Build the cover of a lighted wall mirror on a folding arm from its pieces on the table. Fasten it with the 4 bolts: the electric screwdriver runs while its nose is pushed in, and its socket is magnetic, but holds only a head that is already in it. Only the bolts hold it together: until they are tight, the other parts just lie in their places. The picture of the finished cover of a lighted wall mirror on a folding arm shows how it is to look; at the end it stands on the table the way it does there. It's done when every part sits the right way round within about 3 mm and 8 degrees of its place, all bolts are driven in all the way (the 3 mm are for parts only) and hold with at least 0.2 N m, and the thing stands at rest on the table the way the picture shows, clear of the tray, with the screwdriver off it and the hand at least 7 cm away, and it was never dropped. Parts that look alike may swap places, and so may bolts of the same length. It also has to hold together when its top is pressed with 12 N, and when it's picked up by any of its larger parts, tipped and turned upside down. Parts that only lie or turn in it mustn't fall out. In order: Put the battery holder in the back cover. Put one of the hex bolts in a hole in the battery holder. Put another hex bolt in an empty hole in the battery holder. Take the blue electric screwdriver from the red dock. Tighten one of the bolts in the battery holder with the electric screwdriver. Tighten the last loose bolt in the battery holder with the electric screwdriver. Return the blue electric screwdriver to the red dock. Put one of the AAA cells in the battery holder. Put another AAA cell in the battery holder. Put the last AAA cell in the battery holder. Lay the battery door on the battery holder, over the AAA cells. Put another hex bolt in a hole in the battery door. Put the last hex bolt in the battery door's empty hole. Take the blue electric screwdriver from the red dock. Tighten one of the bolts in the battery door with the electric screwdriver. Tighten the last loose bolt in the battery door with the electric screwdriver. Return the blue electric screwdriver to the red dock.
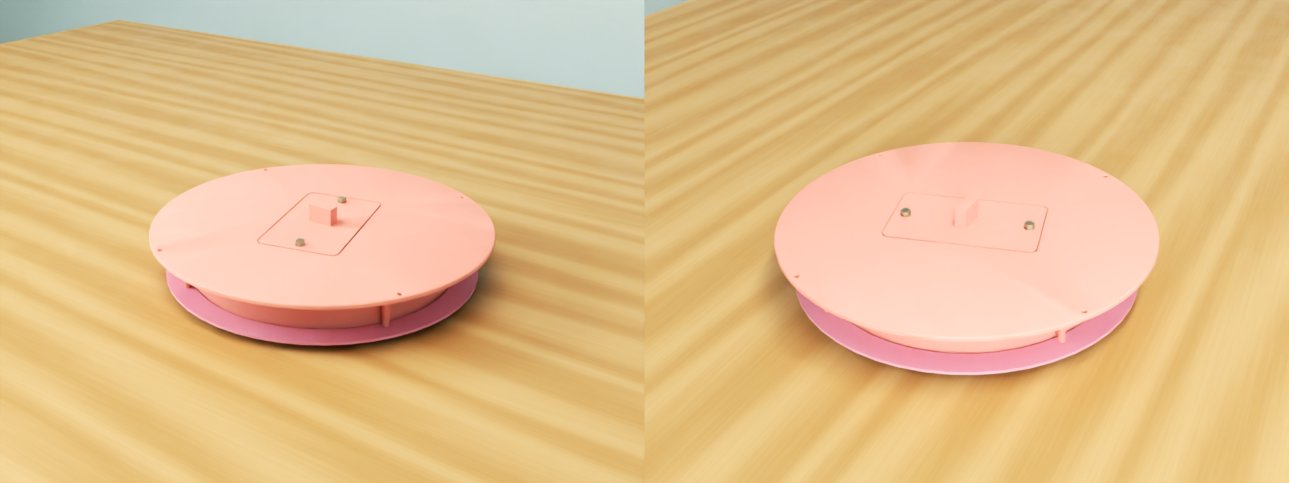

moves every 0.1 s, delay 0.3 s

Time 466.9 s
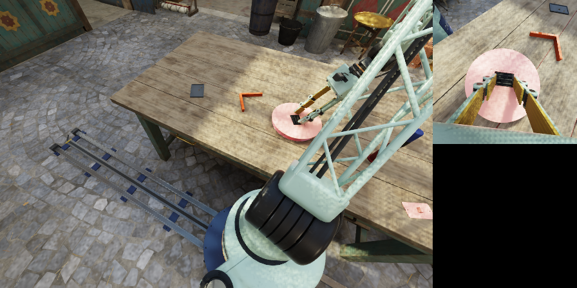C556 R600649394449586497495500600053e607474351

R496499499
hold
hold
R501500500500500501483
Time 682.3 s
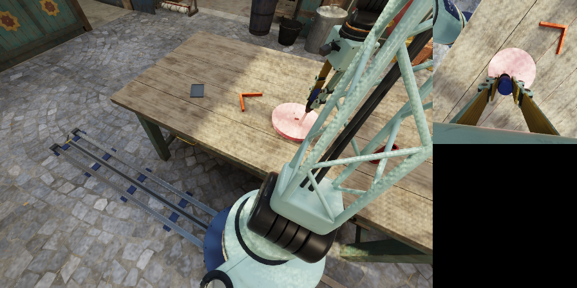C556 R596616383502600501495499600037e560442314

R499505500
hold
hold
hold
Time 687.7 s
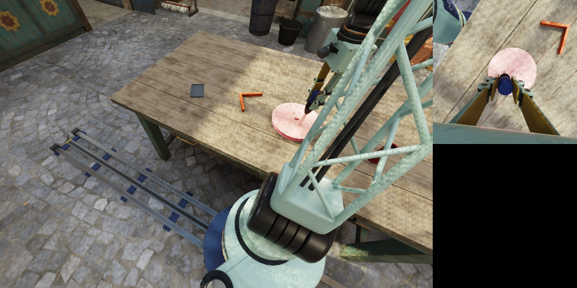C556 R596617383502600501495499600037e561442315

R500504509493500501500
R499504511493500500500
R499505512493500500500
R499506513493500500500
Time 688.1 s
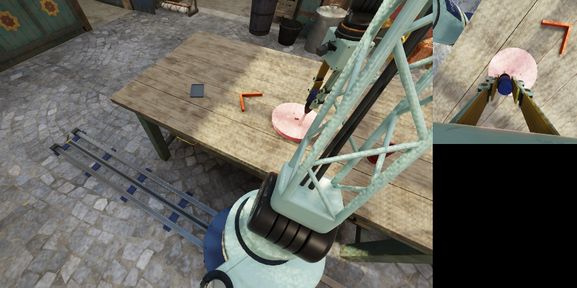C556 R596617386502600493495507600036e562444320

R499506513494500500500
R499506514494500500500
R500506514495500500500
R500506514495500500500
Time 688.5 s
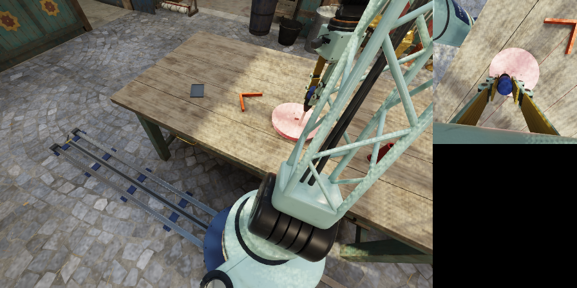C556 R596618391502598480496520598037e564449332

R500506514496500499500
R499506514496500499500
R500507513498499499500
R500507511499500500500
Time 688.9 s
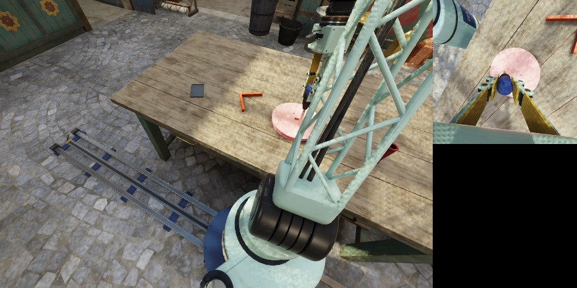C556 R595619397503594466496534594037e565455345

R500506510500500500500
R500504507501500499500
R500499502
R500496498
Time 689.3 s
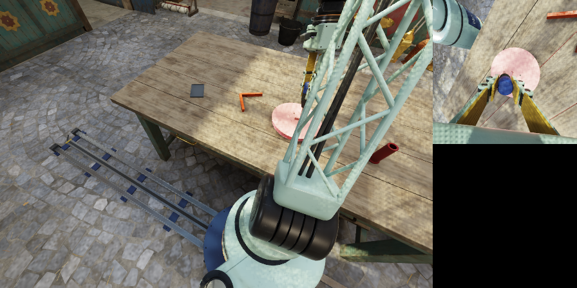C556 R595621400503591458496542591037e567461355

R500496498
R500495499
R500494501
R501494501
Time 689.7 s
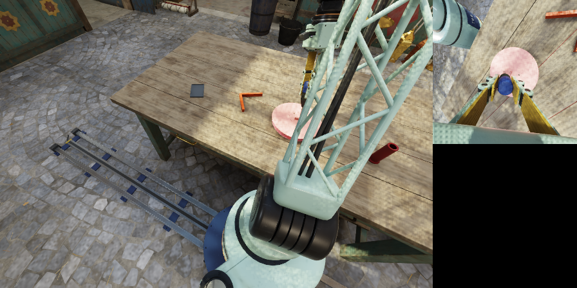C556 R595620400504592461496539592037e566459352

R501494501
R500495500
hold
R500498500
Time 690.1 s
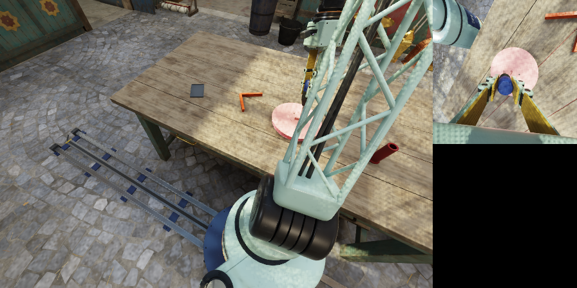C556 R596618400504592461496539592037e565459351

R500499500
hold
hold
R500499500
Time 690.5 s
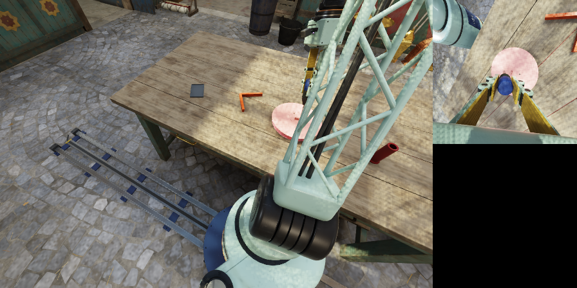C556 R595617400504592461496539592037e565459351

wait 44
R500497500
R501495500
R503490498
R506486495501501500500
R512482490502503501500
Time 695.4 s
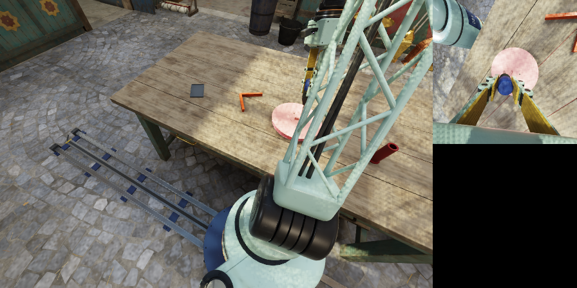C556 R595616400504592461496539592037e565458350

R520480485503504500500
R528479479504506500500
R533478475504507499500
R537478472505507499500
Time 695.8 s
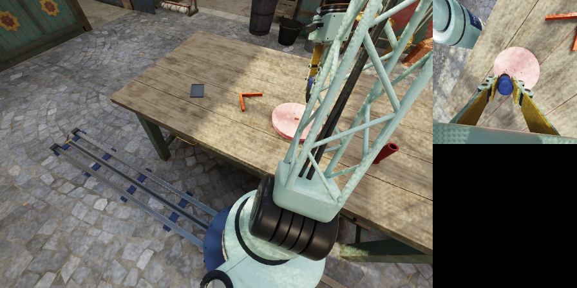C556 R599611397502593463498537593037e567454343

R538480471505507499500
R539481470505507498500
R541482470504508498500
R542483469504508497500
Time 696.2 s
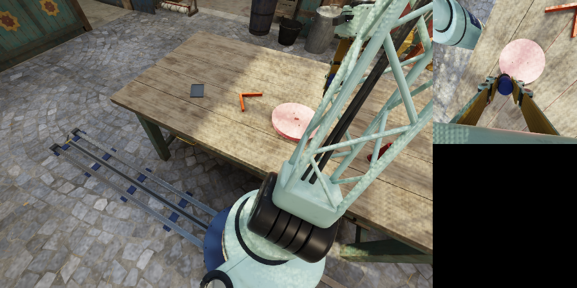C556 R613602387498596471508529595037e571448327

R542486469504507497500
R541487468504507497500
R542490468504507497500
R542492468504508497500
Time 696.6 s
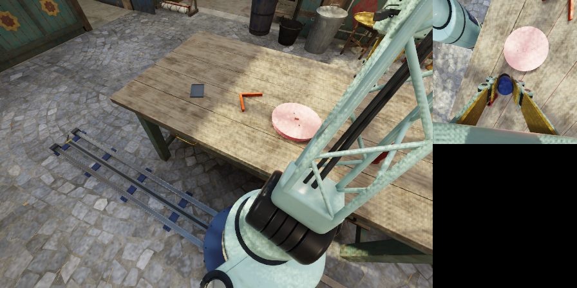C556 R632595373496598481521520596037e574445314

R541494470504508496500
R542496470504507496500
R542498468504507496500
R542500467504507496500
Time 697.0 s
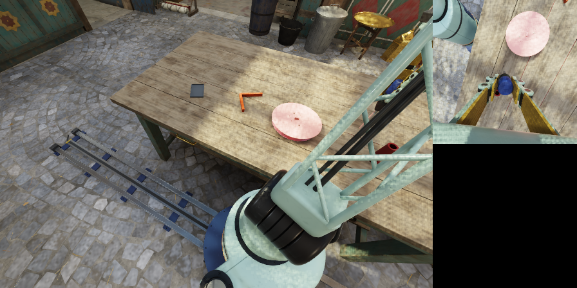C556 R647592361496599488530512594037e578443304

R541502468504508496500
R537503473503507496500
R530503479502506496500
R522502485501504496500
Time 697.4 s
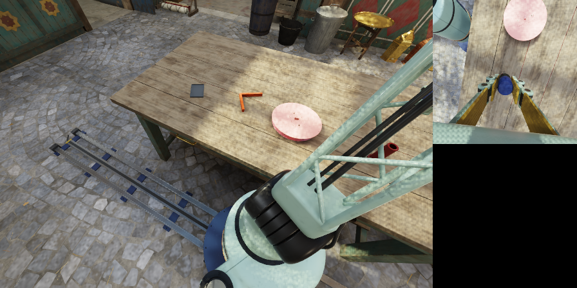C556 R665591348498600497540504591037e584443297

R514502490
R507502495500501498500
hold
R500499500
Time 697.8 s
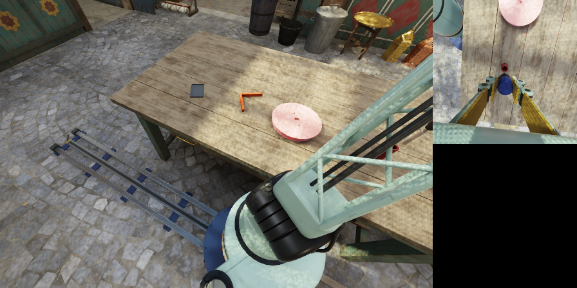C556 R676593340501600501548499588037e587444294

hold
hold
hold
hold
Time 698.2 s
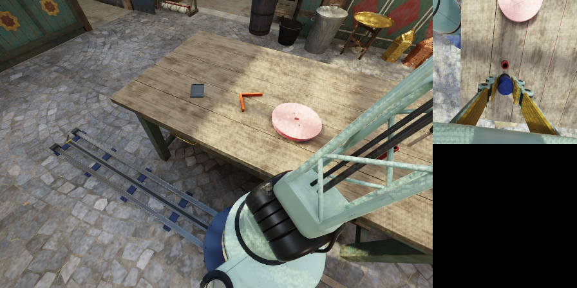C556 R677593339503600501548498588037e587444294

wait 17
R498500501
R495502503
R490505506
R487508507500500501500
R488515507
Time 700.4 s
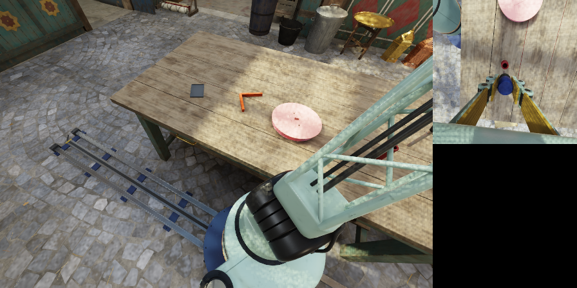C556 R677594340502600501548498588037e587444295

R492522505
R496531503
R498536500
R500538500
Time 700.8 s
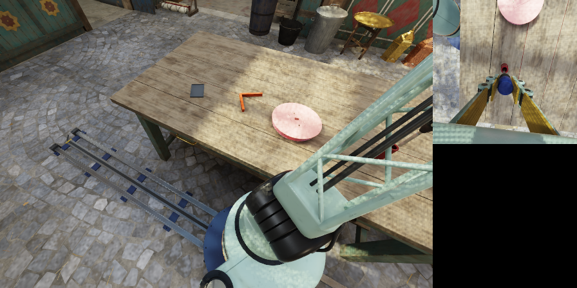C556 R672599342502600500548499588037e588445297

R499535499
R499528500
R498520500
R499510500
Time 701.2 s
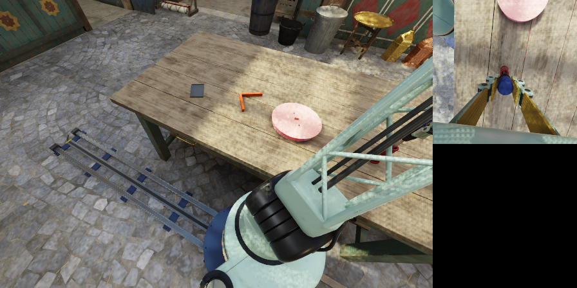C556 R672614343501600501548499588037e597449301

R499505500
hold
hold
R500499500
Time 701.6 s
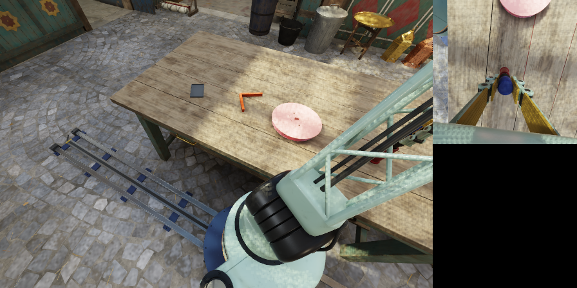C556 R671622343502600501548499588037e600451303

hold
hold
hold
R500500500
R500501500
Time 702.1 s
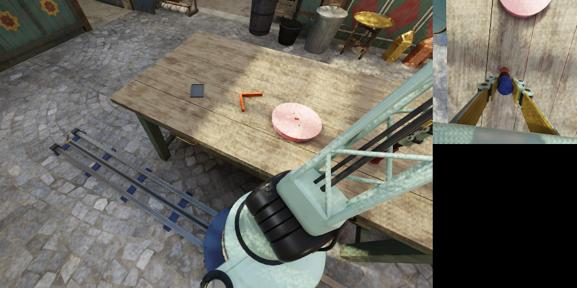C556 R671622343502600501548498588037e600451303

R500503500
R500504500
R500505500500500500514
R499502500500500500504
R499501500500500500525
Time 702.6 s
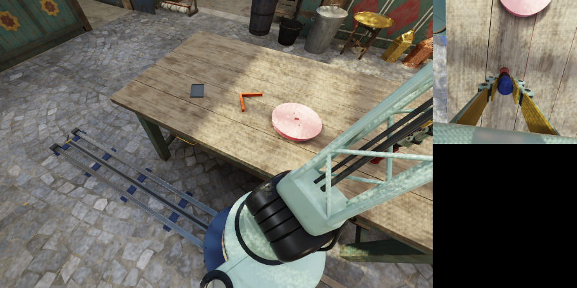C556 R671624343502600501548498588037e601451304

hold
hold
hold
hold
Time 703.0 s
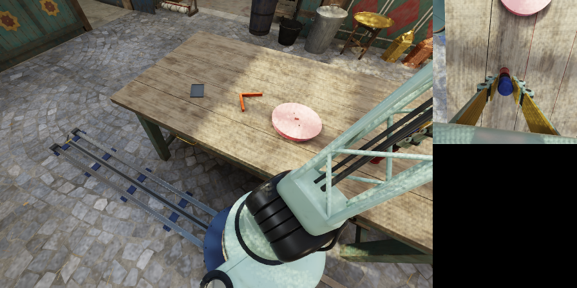C556 R671624343502600501548499588043e602451304

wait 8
R500498500
R500494501
R500487500
R501480500
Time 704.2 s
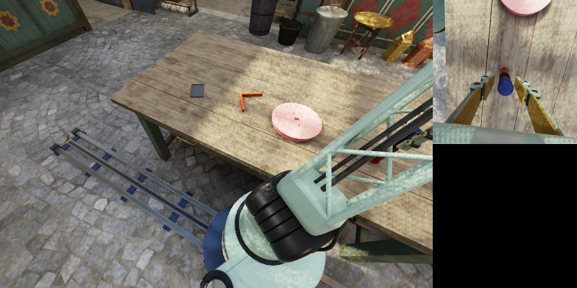C556 R671624343502600501548499588062e601451304

R501473499
R501468500
R500467500
R500471500500500501500
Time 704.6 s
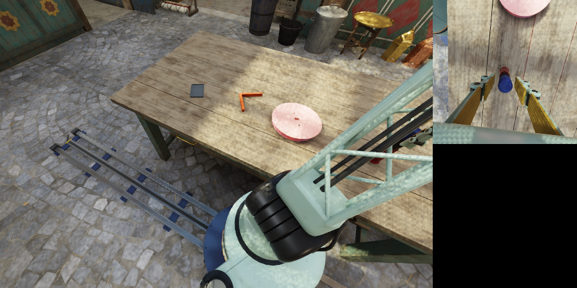C556 R671618343502600501548498588062e597449301

R500478500
R501485501
R500492501
hold
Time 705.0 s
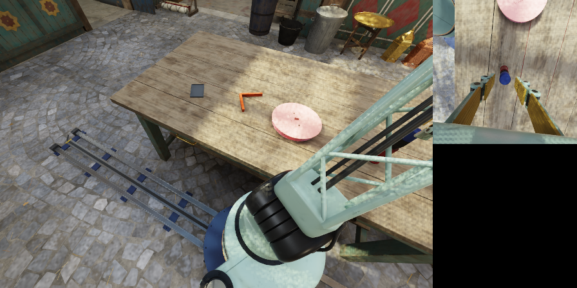C556 R671605343502600501548498588062e590445298

hold
hold
hold
hold
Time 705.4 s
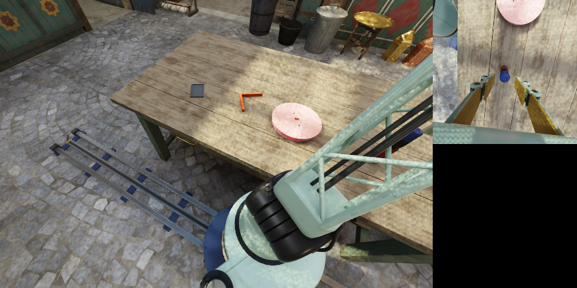C556 R671602343502600501548498588062e589445297

hold
hold
hold
hold
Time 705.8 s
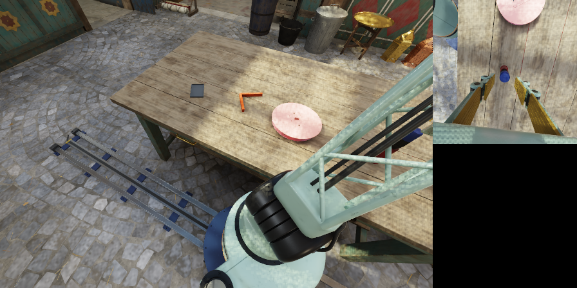C556 R671602343501600501548499588062e589445297

hold
hold
hold
hold
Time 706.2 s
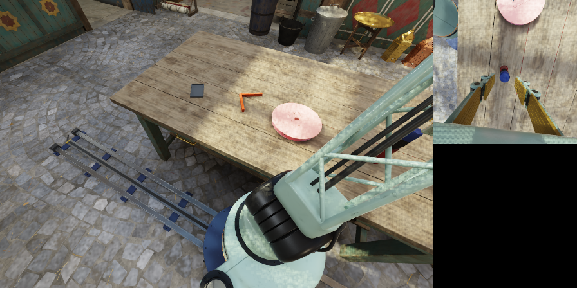C556 R671602343501600501548499588062e589445297

done
